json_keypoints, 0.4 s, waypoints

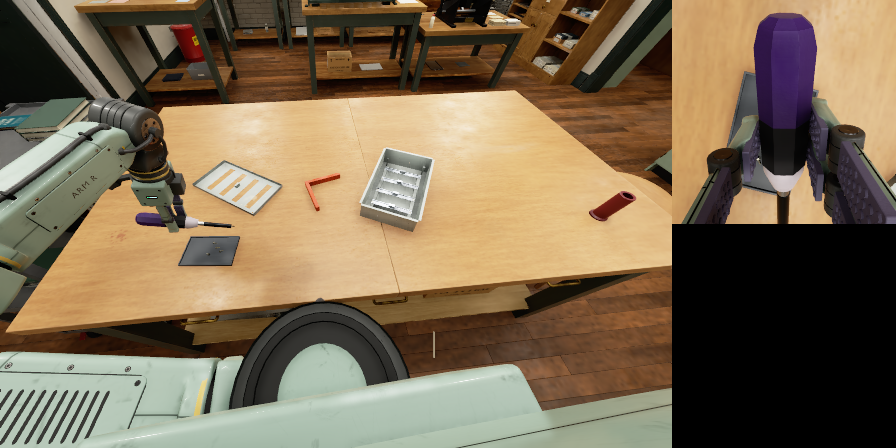R 613 339 895, -3 25 -97, 99 12 0, 30. Base. Head -8 54. Camera 229 -10 1335, 58 -8 -81, -14 -99 0
{"arm": {"points": [616.3, 309.4, 1011.4, 588.2, 336.4, 895.2, 637.9, 342.3, 895.3]}, "base": [0.0, 0.0, 0.000], "head": [-0.138, 0.942]}

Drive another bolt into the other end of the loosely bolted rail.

{"arm": {"points": [657.8, 166.5, 1076.9, 657.8, 219.5, 968.7, 677.4, 215.7, 968.7]}}
